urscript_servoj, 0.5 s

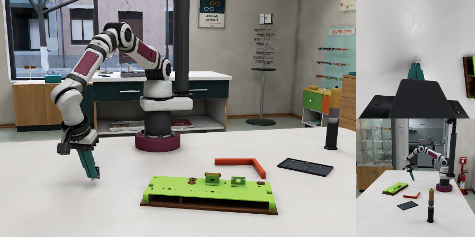R joints 34 62 65 -29 91 148, 344 -244 35, -35 20 -91, 48 88 0, 0. Camera 1318 -231 385, -95 22 -20, 23 97 1
servoj([0.5978, 1.0837, 1.1430, -0.5041, 1.5853, 2.5910])
rq_move(254)

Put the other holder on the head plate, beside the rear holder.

servoj([0.5911, 0.9866, 1.2460, -0.2514, 1.5654, 2.1886])
rq_move(255)
